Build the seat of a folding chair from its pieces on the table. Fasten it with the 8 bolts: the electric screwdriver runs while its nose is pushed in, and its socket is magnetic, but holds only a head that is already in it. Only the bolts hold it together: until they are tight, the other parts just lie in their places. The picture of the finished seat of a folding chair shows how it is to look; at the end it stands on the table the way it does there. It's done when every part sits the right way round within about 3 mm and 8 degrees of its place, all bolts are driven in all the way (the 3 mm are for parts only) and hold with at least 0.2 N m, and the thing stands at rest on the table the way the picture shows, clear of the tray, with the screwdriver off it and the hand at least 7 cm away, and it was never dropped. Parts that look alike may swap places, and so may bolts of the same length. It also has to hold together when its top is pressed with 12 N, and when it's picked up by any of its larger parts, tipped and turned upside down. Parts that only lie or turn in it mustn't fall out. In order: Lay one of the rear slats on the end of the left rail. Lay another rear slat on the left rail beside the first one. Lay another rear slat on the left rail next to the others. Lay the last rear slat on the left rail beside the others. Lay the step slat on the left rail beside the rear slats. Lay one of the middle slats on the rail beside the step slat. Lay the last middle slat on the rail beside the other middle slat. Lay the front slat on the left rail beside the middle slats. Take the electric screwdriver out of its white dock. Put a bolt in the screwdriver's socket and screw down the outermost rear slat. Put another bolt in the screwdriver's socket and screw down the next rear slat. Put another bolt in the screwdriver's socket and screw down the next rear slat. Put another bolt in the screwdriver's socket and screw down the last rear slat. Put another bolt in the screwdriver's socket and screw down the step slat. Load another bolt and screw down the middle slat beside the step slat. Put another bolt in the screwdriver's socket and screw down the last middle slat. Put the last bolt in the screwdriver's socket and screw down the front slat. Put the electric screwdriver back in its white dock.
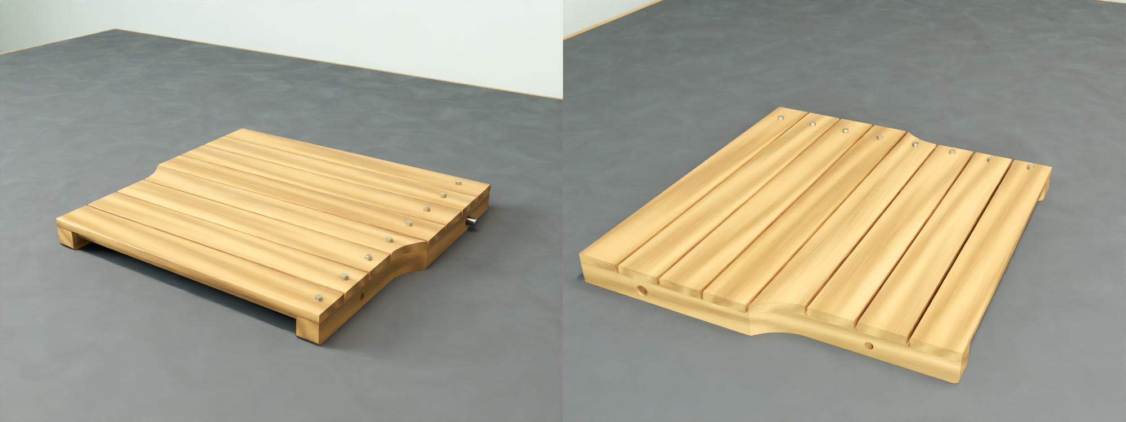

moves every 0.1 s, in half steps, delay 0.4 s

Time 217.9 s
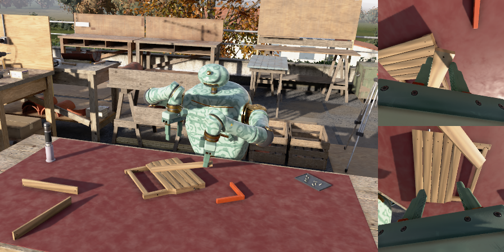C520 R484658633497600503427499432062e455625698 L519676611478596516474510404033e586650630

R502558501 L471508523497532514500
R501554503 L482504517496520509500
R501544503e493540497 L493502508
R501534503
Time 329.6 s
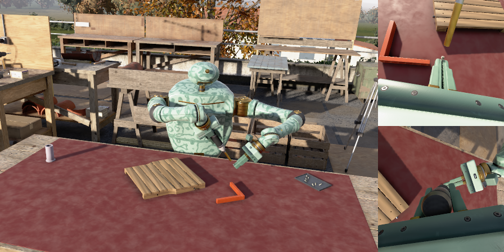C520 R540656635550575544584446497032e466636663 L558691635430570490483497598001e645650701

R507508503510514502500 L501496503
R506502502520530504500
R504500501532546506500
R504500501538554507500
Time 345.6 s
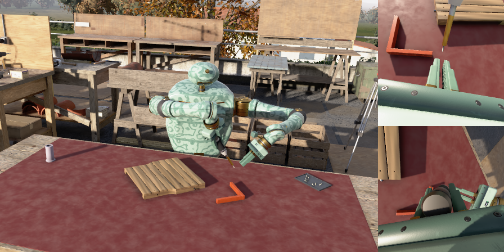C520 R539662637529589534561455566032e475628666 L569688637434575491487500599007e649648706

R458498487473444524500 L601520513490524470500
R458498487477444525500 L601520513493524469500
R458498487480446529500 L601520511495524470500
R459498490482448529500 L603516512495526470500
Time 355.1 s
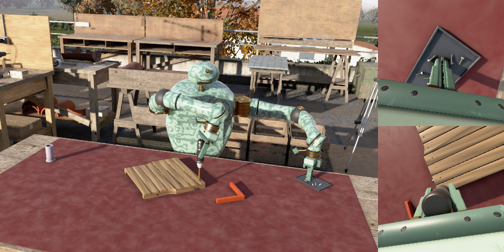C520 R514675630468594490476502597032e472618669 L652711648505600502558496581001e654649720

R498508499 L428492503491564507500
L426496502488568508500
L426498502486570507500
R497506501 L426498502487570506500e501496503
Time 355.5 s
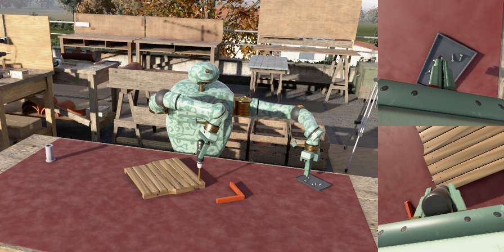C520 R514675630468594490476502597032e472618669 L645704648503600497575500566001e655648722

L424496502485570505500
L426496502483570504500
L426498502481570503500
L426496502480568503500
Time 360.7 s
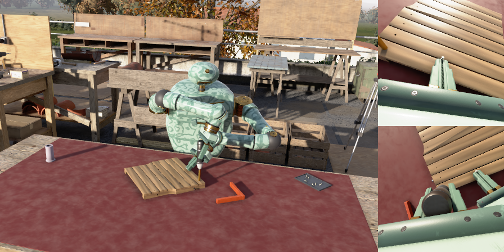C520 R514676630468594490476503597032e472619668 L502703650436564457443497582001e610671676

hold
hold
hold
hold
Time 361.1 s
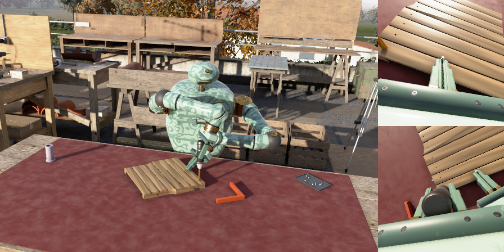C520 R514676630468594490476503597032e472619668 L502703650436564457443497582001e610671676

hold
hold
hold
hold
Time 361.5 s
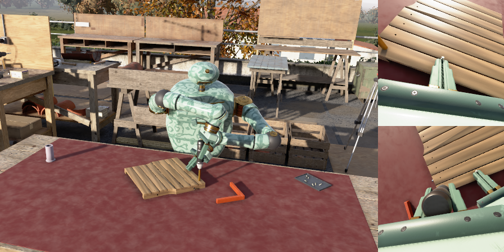C520 R514676630468594490476503597032e472619668 L502703650436564457443497582001e610671676

hold
hold
hold
hold
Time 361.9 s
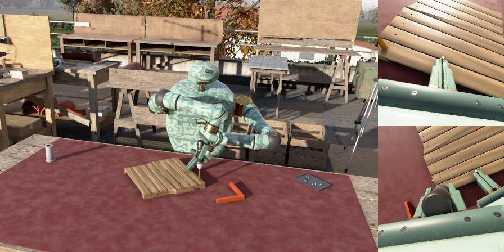C520 R514676630468594490476503597032e472619668 L502703650436564457443497582001e610671676

hold
hold
hold
hold
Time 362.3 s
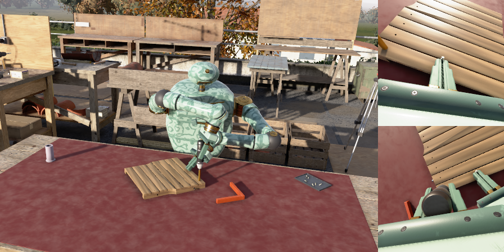C520 R514676630468594490476503597032e472619668 L502703650436564457443497582001e610671676

hold
hold
hold
hold
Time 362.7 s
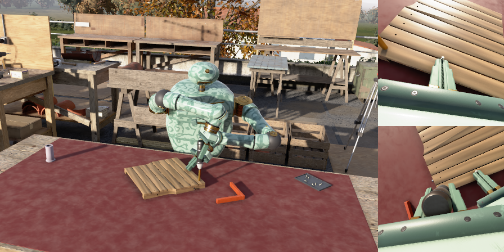C520 R514676630468594490476503597032e472619668 L502703650436564457443497582001e610671676

hold
hold
hold
hold
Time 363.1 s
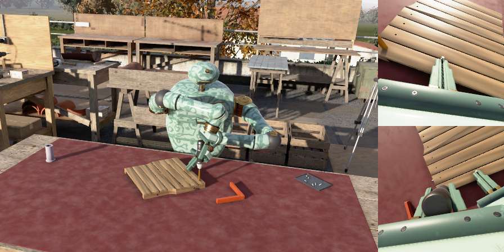C520 R514676630468594490476503597032e472619668 L502703650436564457443497582001e610671676

hold
hold
hold
hold
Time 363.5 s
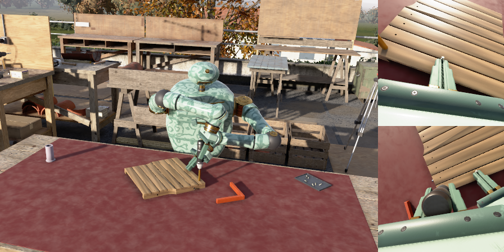C520 R514676630468594490476503597032e472619668 L502703650436564457443497582001e610671676

hold
hold
hold
hold
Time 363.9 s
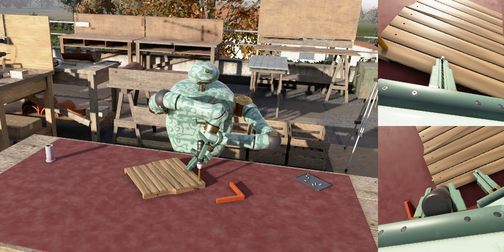C520 R514676630468594490476503597032e472619668 L502703650436564457443497582001e610671676

hold
hold
hold
R498504499
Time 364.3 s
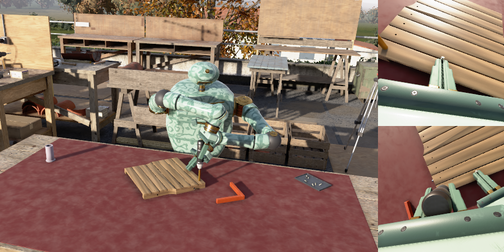C520 R514676630468594490476503597032e472619668 L502703650436564457443497582001e610671676

R498500499
R498492499
R499482502
R495470502503502499500
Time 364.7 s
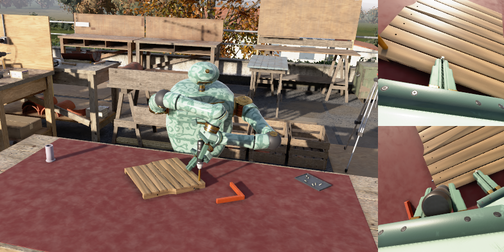C520 R514676630468594490476503597032e472619668 L502703650436564457443497582001e610671676

R484460507504502495500 L498504499
R468466511509502489500 L498502499
R450472517516504483500 L498496499
R435478523521508476500 L501492498
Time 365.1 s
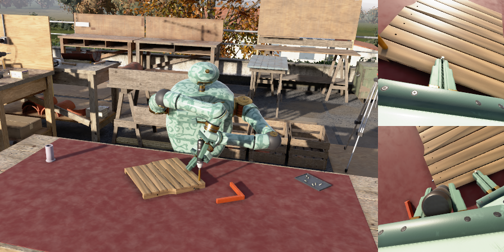C520 R513672630468594491477502597032e472616669 L502703650436564458443497582001e610671676

R419484530525508471500 L500486500
R414490532525508469500 L501486503
R423496531525508471500 L501492503
R437500528523508475500 L502496501
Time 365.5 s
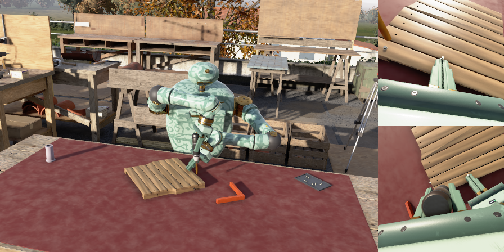C520 R505666632478597499479496598032e457613669 L502703649436564458443497582001e610670675

R453504524518506481500
R471506518512504487500
R491506511
R500506506503500499500
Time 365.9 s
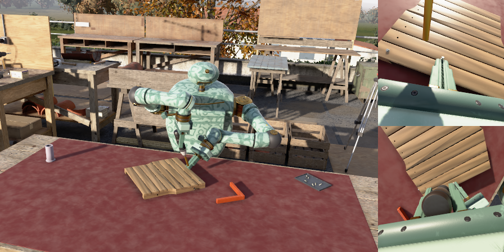C520 R488665639500598518482483597032e434618672 L502701649436565458443497582001e610669675

hold
hold
hold
hold
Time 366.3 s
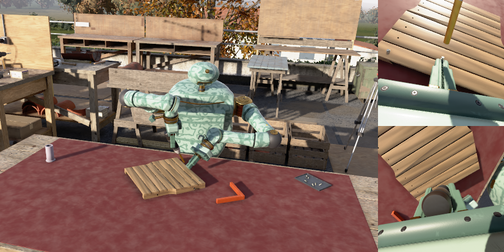C520 R483666642508597525483477596032e428621673 L503700649436565458443497582001e610669675

R501498503501500498500
hold
hold
hold
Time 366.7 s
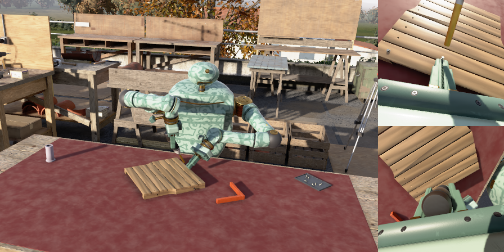C520 R483667642508596525483477596032e428621673 L503700649436564458443497582001e610669675

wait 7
R503502503
R507508505
R510514508
R511516509
R510514508497494497500
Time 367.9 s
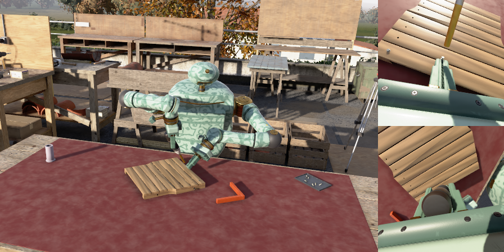C520 R484668642509596525483476596032e428621673 L503701649436565458443497582001e610669675

R507508505493486495500 L501496503
R504504501485470490500
R503502499477454482500
R501500498473444481500
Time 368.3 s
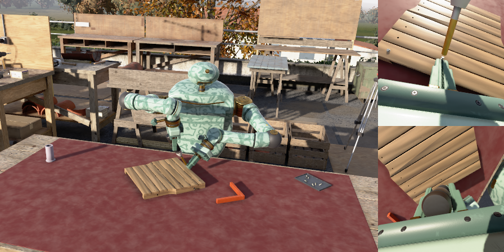C520 R486671644509597524479478595032e428624672 L503701649436565458443497582001e610669675

R503500499471440480500 L497496501
R504500500470440479500
R504500500471442480500
R504500500472440478500
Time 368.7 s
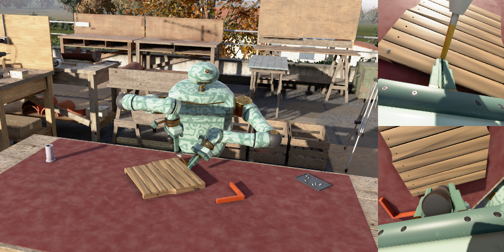C520 R485672643514598513450495586032e422626675 L503701649437565458443497582001e610668675

R504500500472442478500
R504500500477452482500
R503498499483466489500
R502498501491482494500
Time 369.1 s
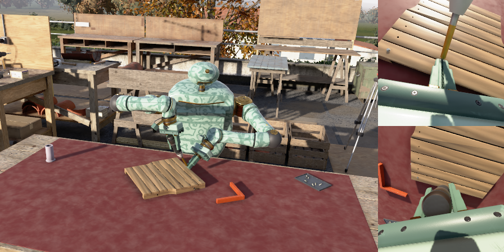C520 R485674640529596500416526548031e414630679 L503700649436565458443497582001e610668675

hold
hold
hold
hold
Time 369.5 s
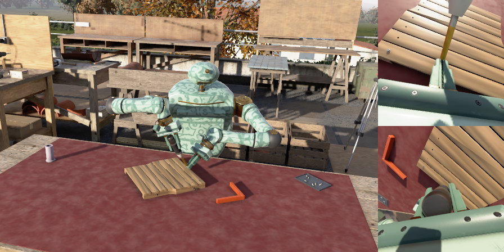C520 R486674639537593497410536526032e409633681 L503700649437565458443497582001e610668675

hold
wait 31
R499496502497500501500
hold
hold
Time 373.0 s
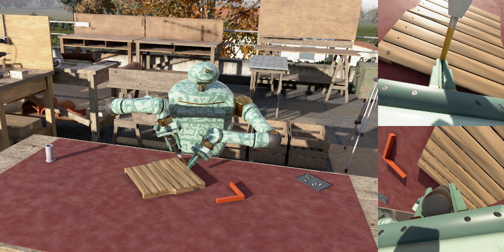C520 R486674639537593497410536526032e409634681 L502700649436565458443497582001e610668675

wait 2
L501500503500500500514
L501500503500500500512
hold
L505494504
L510488508500500500496
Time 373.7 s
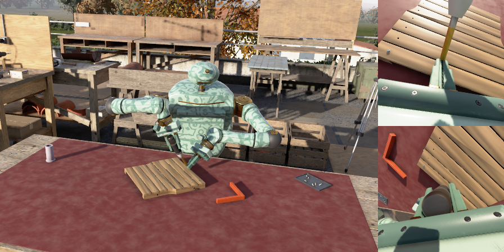C520 R486674639537593497410536525032e409634681 L502700649436564458443497582001e610668675

R504496500499498502500 L523484512502498501500
R509494495497498503500 L540482514508494501500
R522488483489496511500 L561484514516488502500
R535482471482492519500 L580490511523482503500
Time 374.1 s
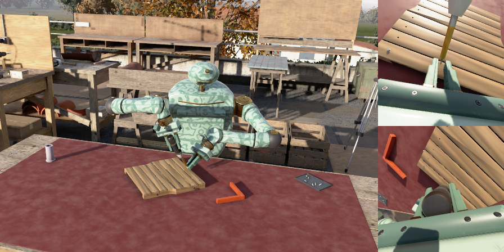C520 R486674639536593496410536525032e409633681 L504699650436565458443497582008e611668675

R551476458474488528500 L595498506531476504500
R562474447469486535500 L601502500536470502500
R561476445469486535500 L607502498538468502500
R550482451473488530500 L608504500536466502500
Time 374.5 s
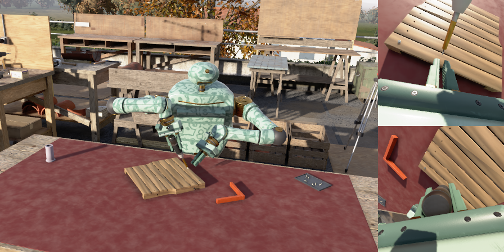C520 R490672635529595490407530519032e416629677 L517697652439568460436487576008e623663680

R535492467480492522500 L605502502534464501500
R521500480488496513500 L604502499534464501500
R508504490493498506500 L606502500535464499500
R503504499 L606500500533462498500
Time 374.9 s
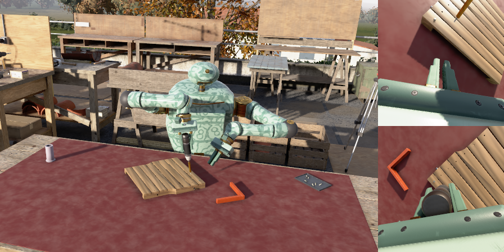C520 R501667624508596474401510506032e436618671 L537698652445576465423470556008e639657693

L607502498531462498500
L610504499529460497500
R499498502 L610504499530460495500
L608506499528458494500
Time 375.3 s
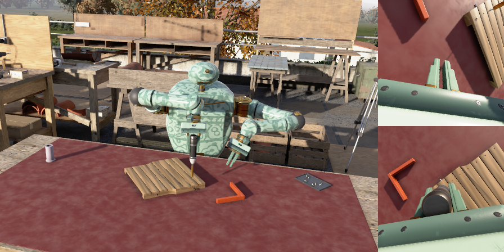C520 R505668619501594466400502503032e441617670 L561699652453584471412459524008e649651708

L611506497526458493500
L613506498525458493500
L612502500523456492500
L610498499523456490500
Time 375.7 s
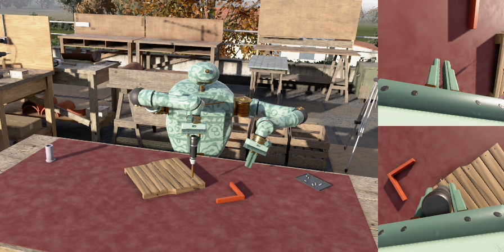C520 R505668620501594466400502503032e441617670 L585700653462590478410459487008e654649720

L611498497522456489500
L609500497520456489500
L612502500518454488500
L612502500516454487500
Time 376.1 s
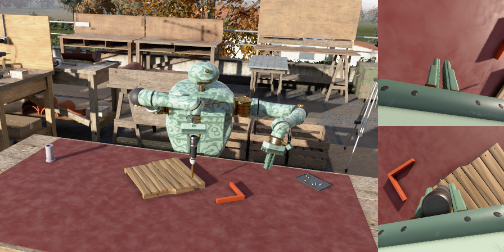C520 R505668620501594466400502503032e441618670 L610702653473595484418469453008e656648727

L605504502514458486500
L592510501512462486500e497494490
Re501504498 L573518501511470489500
L551522501507478492500
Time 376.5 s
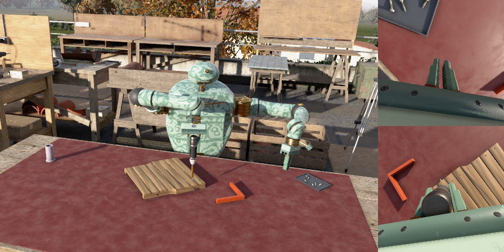C520 R505668620501594466400502503032e441618670 L634702654484598491437483424008e657647728

L528524500504488495500
L508518501
L501510503499498497500
hold
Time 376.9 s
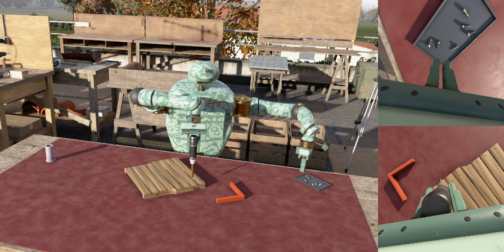C520 R505668620501594466400502503032e441618670 L653706655493600498459495409008e656648726

hold
hold
hold
hold
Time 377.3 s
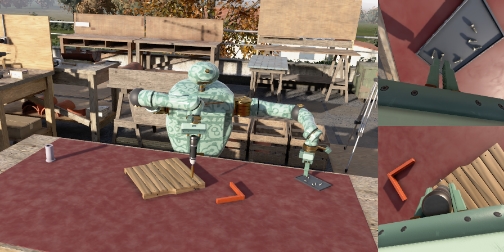C520 R505668620501594466400502503032e441618670 L654708654495600498461496408008e656648726

hold
hold
hold
hold
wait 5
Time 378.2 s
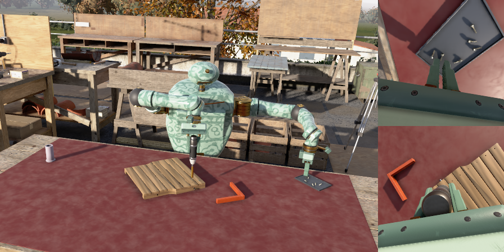C520 R505668620501594466400502503032e441618670 L654708654495600498461496408008e656648726

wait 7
R501500503 L499502502
R501504503 L499506502
R499506502 L499510502
R499506502 L497514501
R499506502 L497514501
R499506502 L500512500
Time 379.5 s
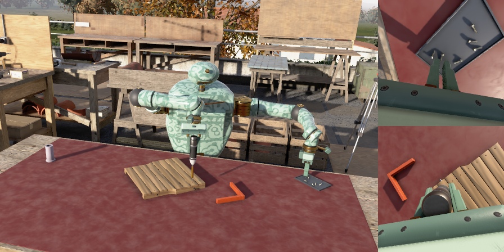C520 R505669620501594466400502503032e441619669 L654709654495600498461496408008e656648726

R499504502 L500506500
R501502503
hold
hold
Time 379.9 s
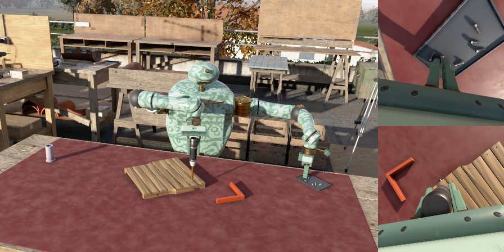C520 R505671620501594466400502503032e441620669 L654713654495600498461496408008e656649726

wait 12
R499498502 L499500502500500500503
R499500502 L499500502500500500503
R499504502 L500500500500500500496
R499508502 L500500500
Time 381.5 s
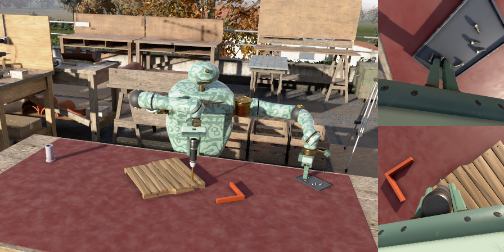C520 R505672620501594466400502503032e441620669 L654713654495600498461496408008e656649726

R499510502 L499502502
R499508502 L499504502
R500512500
R500510500
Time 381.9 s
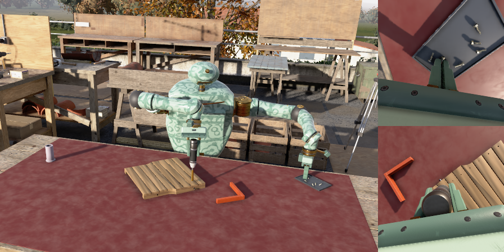C520 R505673620501594466400502503032e441621669 L654713654495600498461496408003e656649726

R499508502
hold
hold
L499504502500502500495
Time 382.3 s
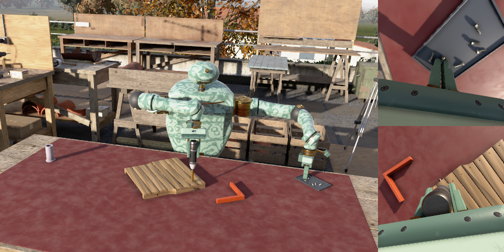C520 R505674620501594466400502503032e441621668 L654713654495600498461496408004e656649726

R500508500502500501500
hold
hold
hold
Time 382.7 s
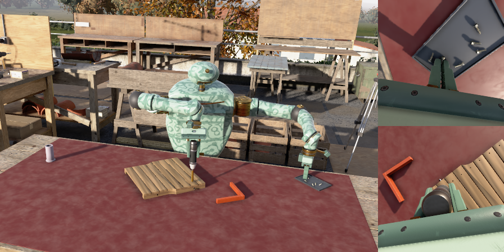C520 R505674620501594465400502503032e441621669 L654713654495600497460496408001e656649726

hold
hold
hold
hold
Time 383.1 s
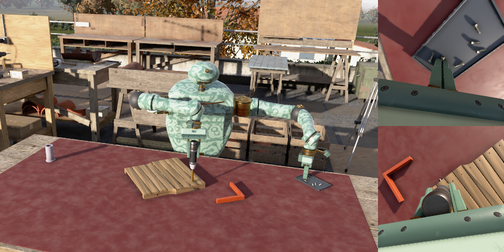C520 R505674620501594465400502503032e441621668 L654713654495600497460496408001e656649726

hold
hold
hold
hold
